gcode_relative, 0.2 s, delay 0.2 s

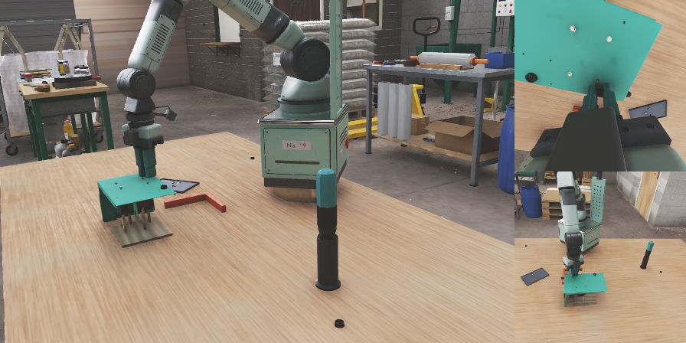R 349 287 135, 0 -1 -100, 95 -32 0, 15. Camera -294 1335 479, 30 -91 -29, -95 -30 -5

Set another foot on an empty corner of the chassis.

G91 G1 X-0.1 Y-0.1 Z0.3 A0.0 B0.0 C0.0 S30.1
